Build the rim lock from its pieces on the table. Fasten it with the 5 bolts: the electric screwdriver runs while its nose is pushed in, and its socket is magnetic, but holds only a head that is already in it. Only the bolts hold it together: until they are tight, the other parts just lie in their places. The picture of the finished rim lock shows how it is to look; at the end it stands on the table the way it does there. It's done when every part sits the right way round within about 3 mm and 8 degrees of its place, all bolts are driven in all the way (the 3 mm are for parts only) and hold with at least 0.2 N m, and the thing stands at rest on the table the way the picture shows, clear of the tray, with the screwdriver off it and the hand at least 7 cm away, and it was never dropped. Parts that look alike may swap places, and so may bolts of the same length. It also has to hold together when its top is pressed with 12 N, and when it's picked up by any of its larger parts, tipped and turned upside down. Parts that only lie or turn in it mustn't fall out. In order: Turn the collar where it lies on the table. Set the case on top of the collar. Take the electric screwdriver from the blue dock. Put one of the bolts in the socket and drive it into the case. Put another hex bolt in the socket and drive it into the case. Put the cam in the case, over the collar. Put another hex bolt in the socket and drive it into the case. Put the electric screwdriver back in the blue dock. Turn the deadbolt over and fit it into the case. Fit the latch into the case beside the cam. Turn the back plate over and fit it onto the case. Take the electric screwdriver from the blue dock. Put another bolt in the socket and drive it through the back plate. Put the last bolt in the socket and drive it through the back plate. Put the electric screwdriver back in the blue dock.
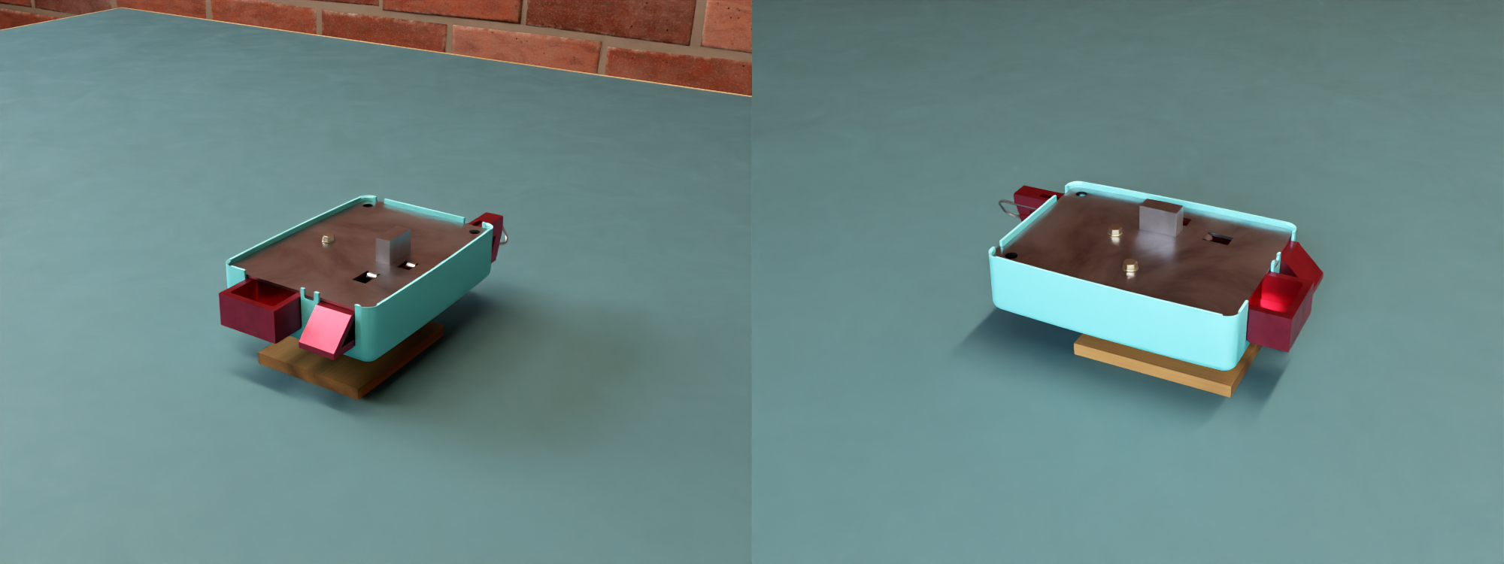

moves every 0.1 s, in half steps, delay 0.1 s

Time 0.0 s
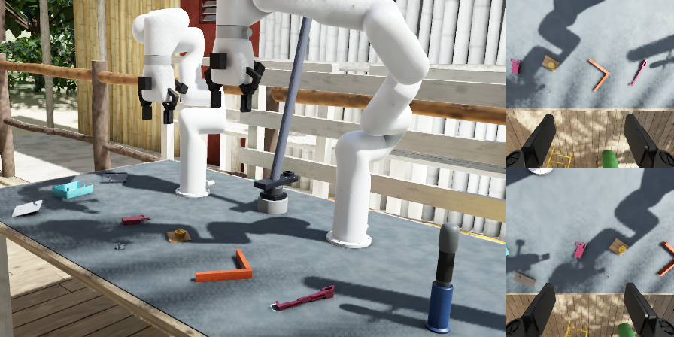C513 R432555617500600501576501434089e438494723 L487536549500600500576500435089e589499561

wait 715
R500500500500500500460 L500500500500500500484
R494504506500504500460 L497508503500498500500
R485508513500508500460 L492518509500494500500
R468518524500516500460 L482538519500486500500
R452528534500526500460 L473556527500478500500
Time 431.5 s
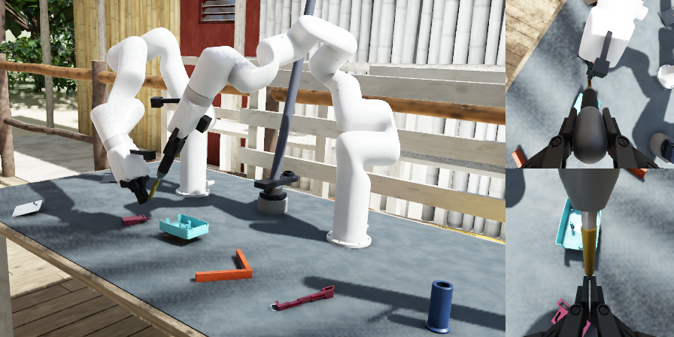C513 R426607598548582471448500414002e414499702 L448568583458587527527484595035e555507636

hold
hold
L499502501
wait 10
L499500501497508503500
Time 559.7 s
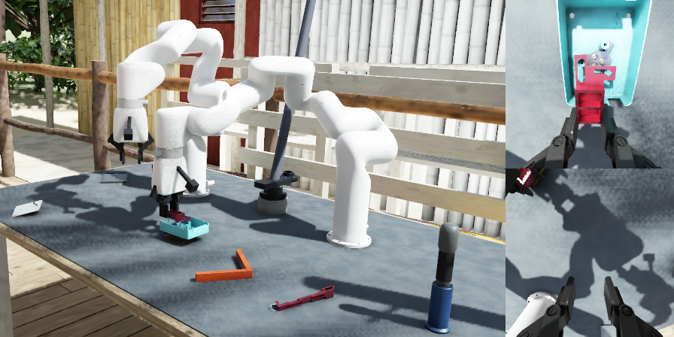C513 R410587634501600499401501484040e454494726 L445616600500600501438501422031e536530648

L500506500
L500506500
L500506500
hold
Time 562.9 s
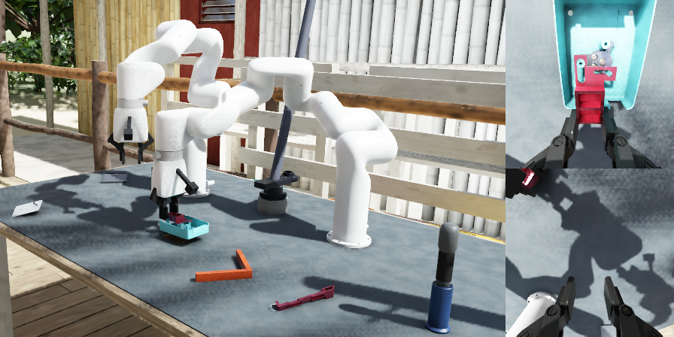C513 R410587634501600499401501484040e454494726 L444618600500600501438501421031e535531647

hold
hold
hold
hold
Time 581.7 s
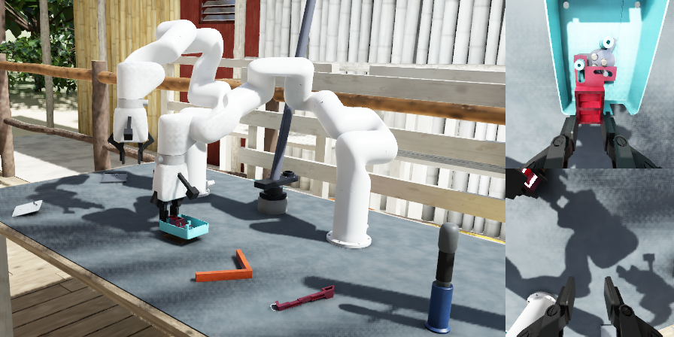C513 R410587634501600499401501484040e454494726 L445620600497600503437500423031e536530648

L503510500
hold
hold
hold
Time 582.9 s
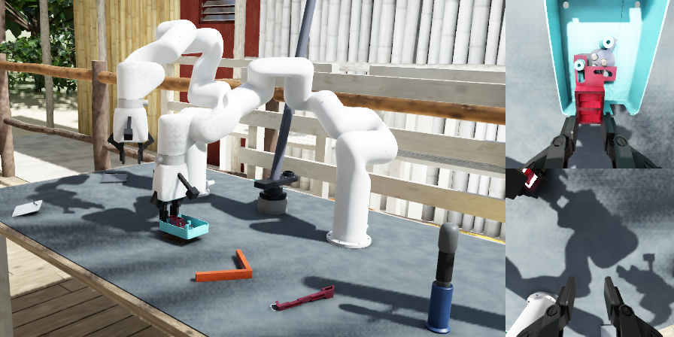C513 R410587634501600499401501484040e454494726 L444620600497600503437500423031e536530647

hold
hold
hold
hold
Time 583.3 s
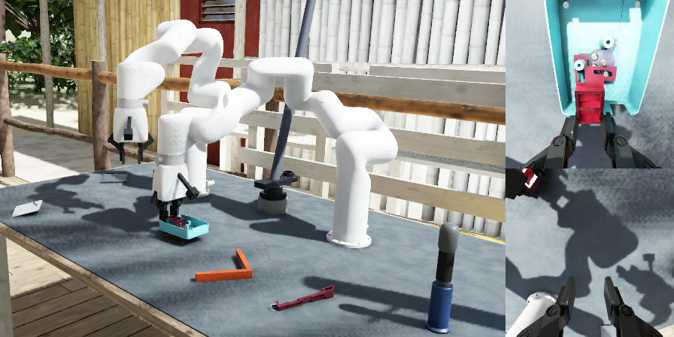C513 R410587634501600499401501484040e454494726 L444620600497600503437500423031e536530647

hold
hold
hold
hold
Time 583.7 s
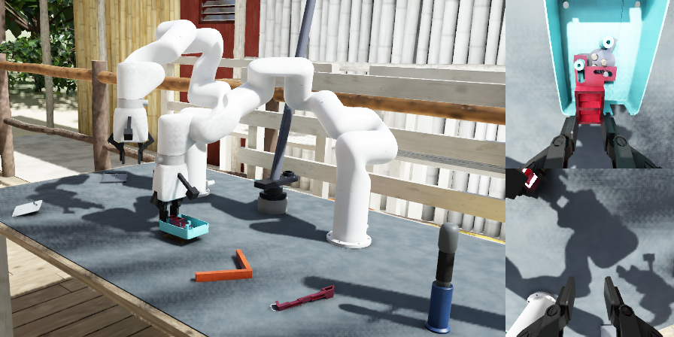C513 R410587634501600499401501484040e454494726 L444620600497600503437500423031e536530647

hold
hold
hold
hold
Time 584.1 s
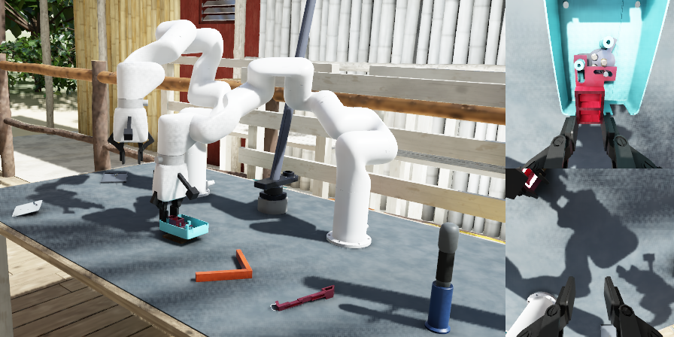C513 R410587634501600499401501484040e454494726 L445620600497600503437500423031e536530647

hold
hold
hold
hold
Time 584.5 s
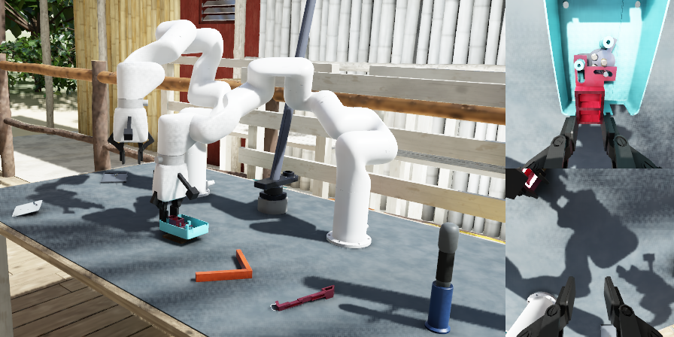C513 R410587634501600499401501484040e454494726 L445620600497600503437500423031e536530647

hold
hold
hold
hold
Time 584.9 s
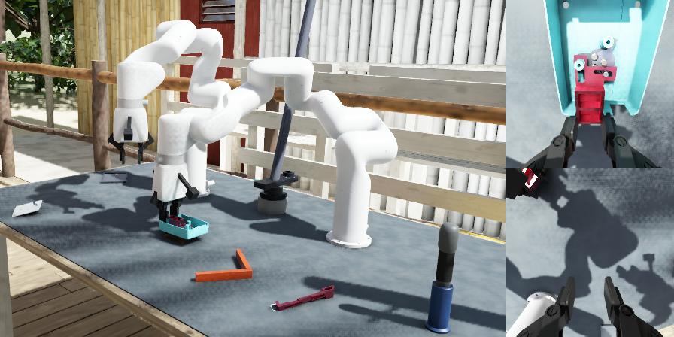C513 R410587634501600499401501484040e454494726 L445620600497600503437500423031e536530647

hold
hold
hold
hold
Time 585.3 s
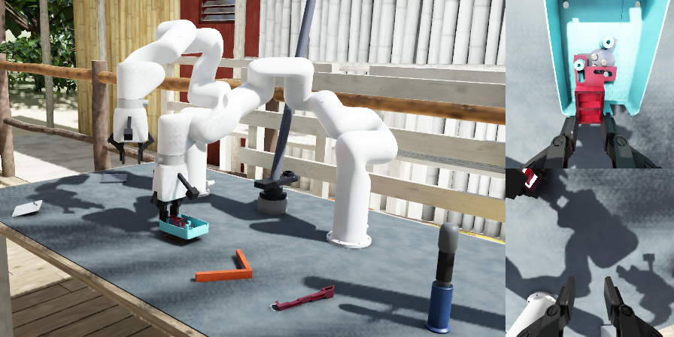C513 R410587634501600499401501484040e454494726 L445620600497600503437500423031e536530647

hold
hold
hold
hold
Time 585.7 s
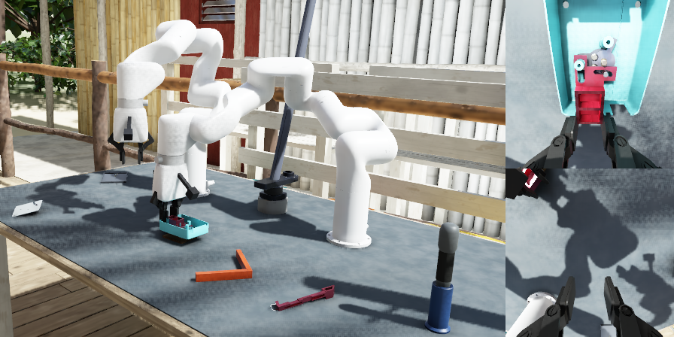C513 R410587634501600499401501484040e454494726 L445620600497600503437500423031e536530647

hold
hold
hold
hold
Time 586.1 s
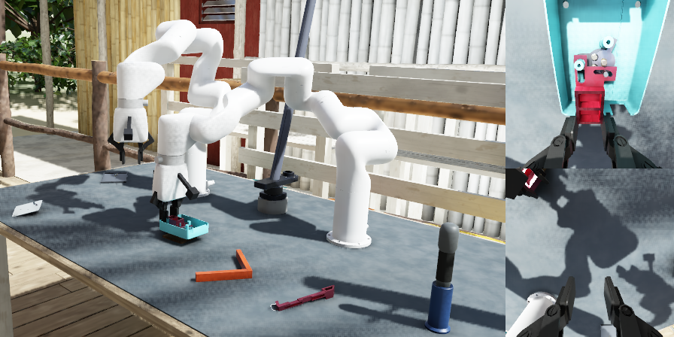C513 R410587634501600499401501484040e454494726 L445620600497600503437500423031e536530647

hold
hold
hold
hold
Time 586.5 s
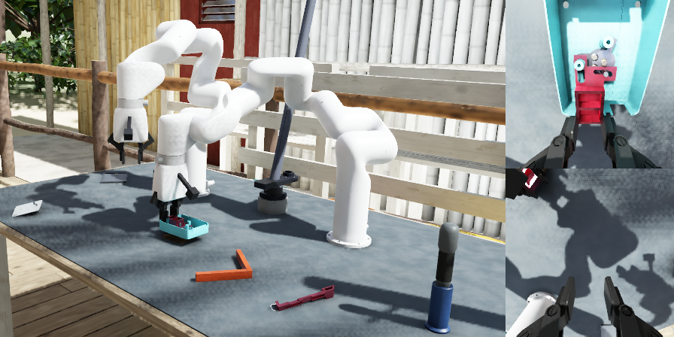C513 R410587634501600499401501484040e454494726 L445620600497600503437500423031e536530647

hold
hold
hold
hold
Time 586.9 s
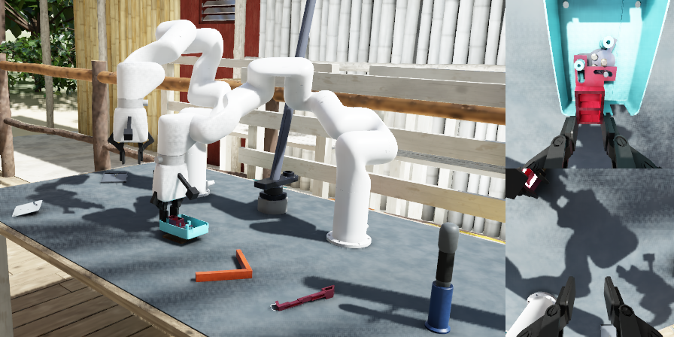C513 R410587634501600499401501484040e454494726 L445620600497600503437500423031e536530647

hold
hold
L501510501500500500515
L501510501500500500507
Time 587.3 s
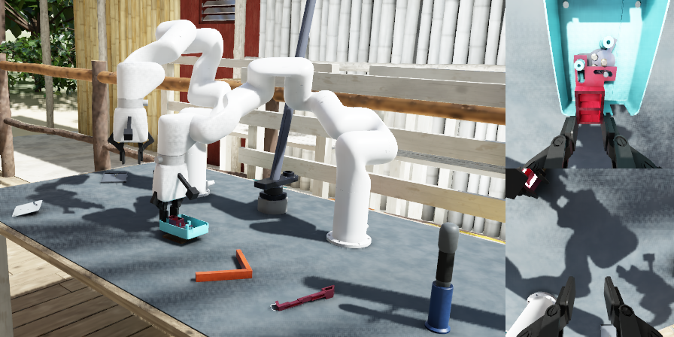C513 R410587634501600499401501484040e454494726 L445620600497600503437500423031e536530647

hold
hold
hold
L500498500
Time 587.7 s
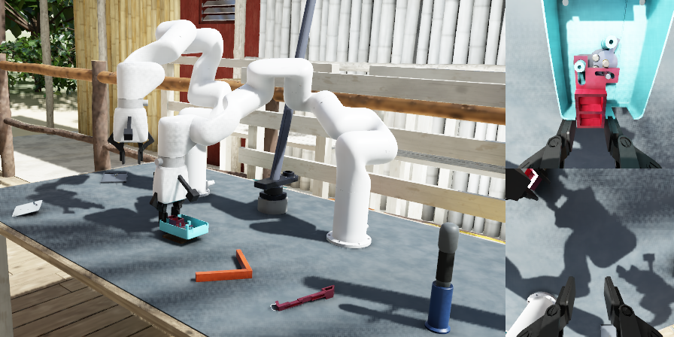C513 R410587634501600499401501484040e454494726 L445622600497600503437500423039e535531648

hold
hold
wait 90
L500488500
L500472500
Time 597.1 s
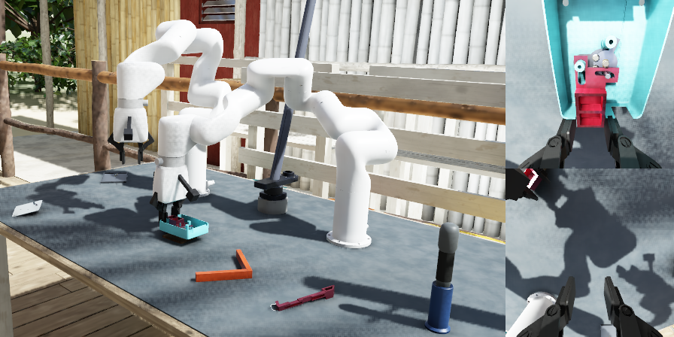C513 R410587634501600499401501484040e454494726 L445621600497600503437500423039e536531648

L501452499
L504438499500498500478e517478497
L518442479501492501500
L545468454501484501500
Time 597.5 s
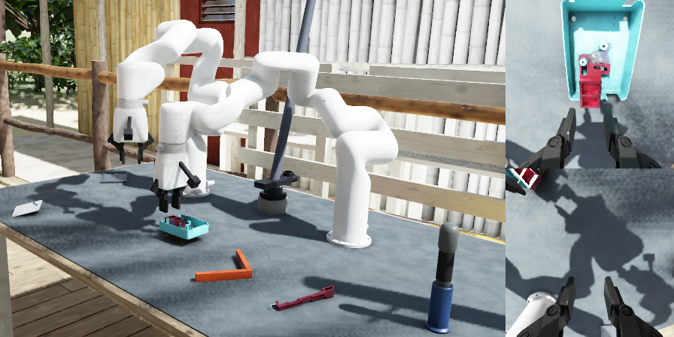C513 R410587634501600499401501484040e454494726 L446609599496600503438500421038e540526647

L565488432500476503500e525486505
L570494432500474503500
L574498427500474503500
L576500423500474503500
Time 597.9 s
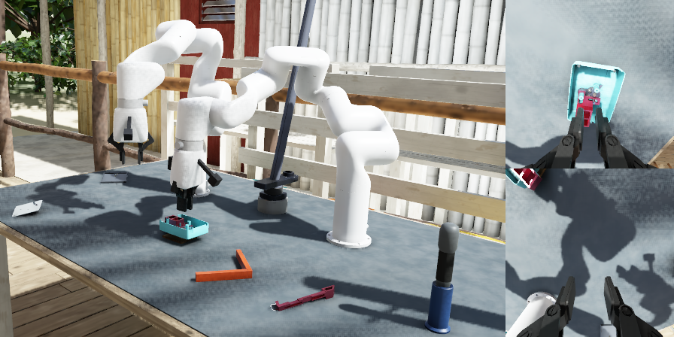C513 R410587634501600499401501485040e454494726 L459607586493600502452499412017e544523648

L576500423500474503500e509498503
L573498423500474503500
L572500427500476503500
L573502423500474503500
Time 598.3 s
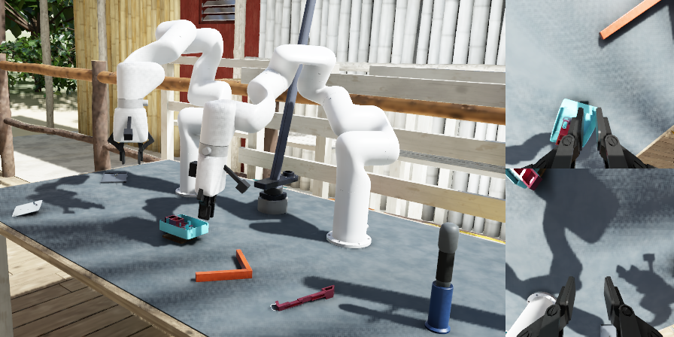C513 R410587634501600499401501484040e454494726 L477607567490599501473498404017e547521647

L573502423500474503500
L576500423499474501500
L577502427499474501500
L579502426500474503500
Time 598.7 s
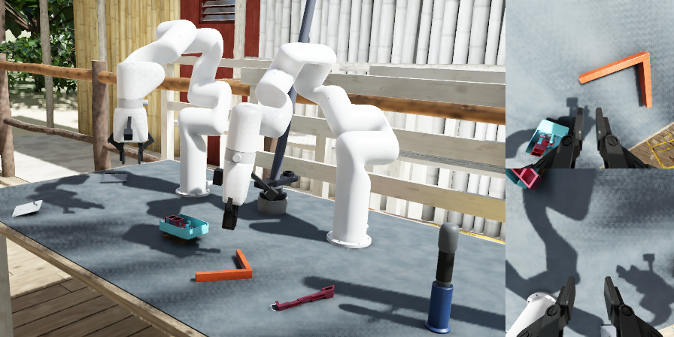C513 R410587634501600499401501484040e454494726 L494607550488599499492498400017e543520644

L577502424500476503500
L580500422500474503500
L577498424500474503500
L579496423499474504500
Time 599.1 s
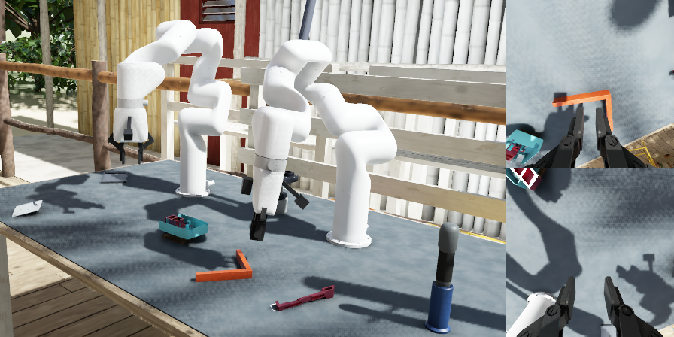C513 R410587634501600499401501484040e454494726 L508607536486599497509498400017e538517638

L573496426499476504500
L577498424500474503500
L574498424500474503500
L574498427500474503500
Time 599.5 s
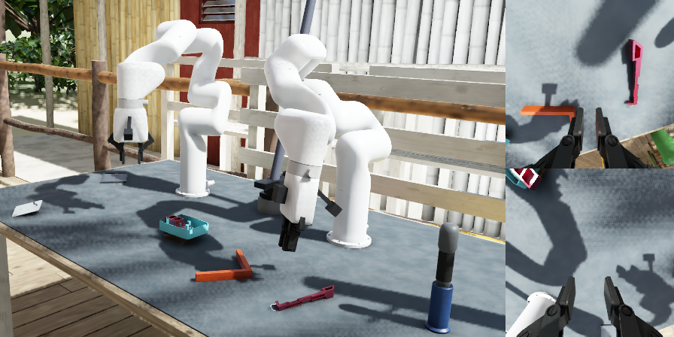C513 R410587634501600499401501484040e454494726 L527607517484598494531499405017e528511620

L570506432499476501500
L560516442499478501500
L541524459499482501500e501484436
L520530477500486503500
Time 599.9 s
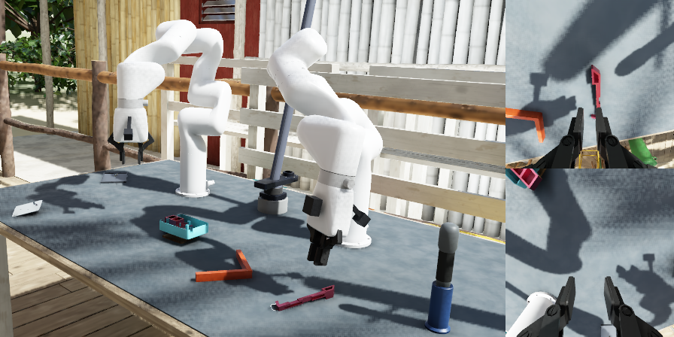C513 R410587634501600499401501484040e454494726 L540609505483598492545500411017e526508606

L504524490
hold
hold
hold
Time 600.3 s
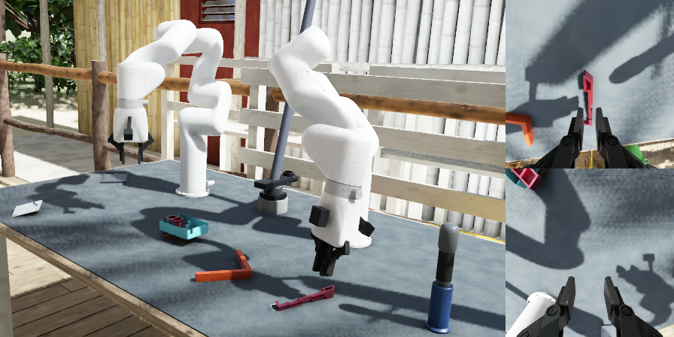C513 R410587634501600499401501484040e454494726 L541613503482598491549501413017e527507599

hold
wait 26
L500502500
L496514499
L493528496
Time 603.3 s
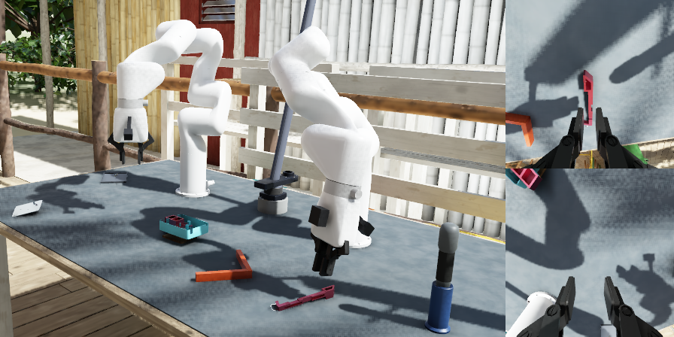C513 R410587634501600499401501484040e454494726 L541613503483598491549501413017e527507599

L490542496500500497500
L491550494
L493546496
L496532499
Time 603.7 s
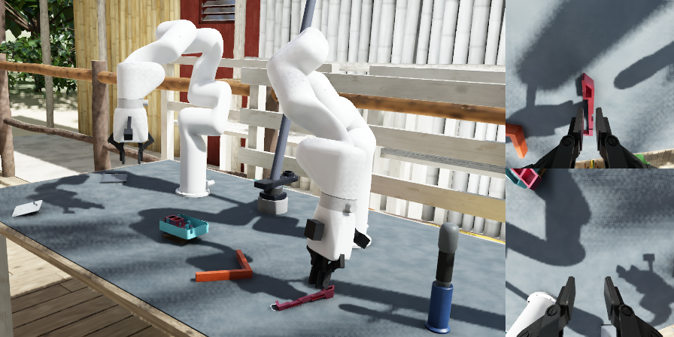C513 R410587634501600499401501484040e454494726 L539623502484598492549501413017e524508591

L496518499
L500510500
L500504500
hold
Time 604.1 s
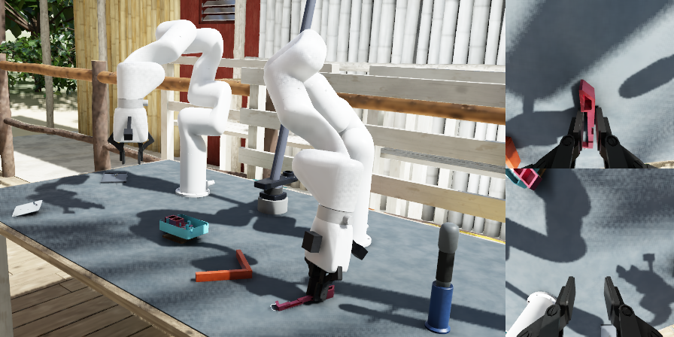C513 R410587634501600499401501484040e454494726 L538627502484598491549500413017e524509590

hold
L500500500500500500483
hold
hold
hold
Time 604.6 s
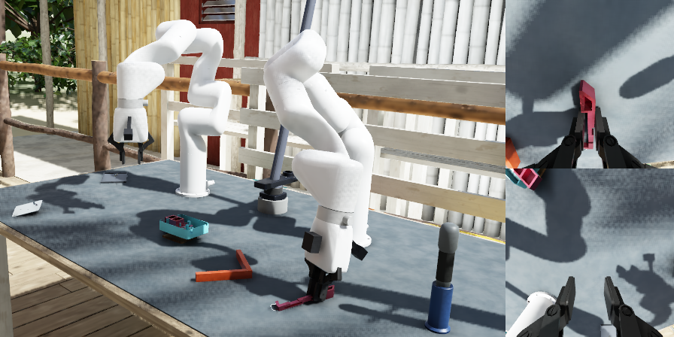C513 R410587634501600499401501484040e454494726 L538627502484598491549500413008e524509590

hold
hold
hold
hold
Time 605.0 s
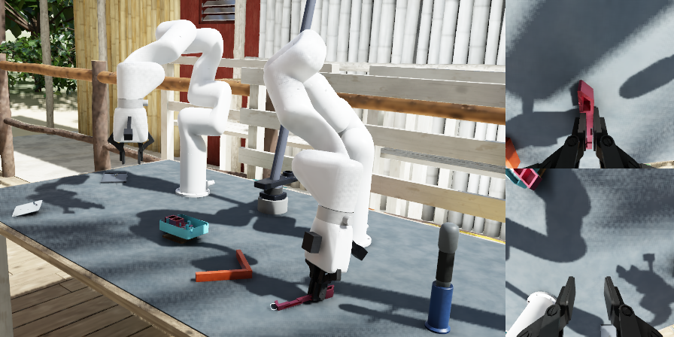C513 R410587634501600499401501484040e454494726 L538627502484598491549500413008e524509590

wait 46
R503500497500502500478 L500496500
R514498489500504497500 L500482500
R528496477500508494500 L499468501501504501500
R548492460499514490500 L494456506503516503500
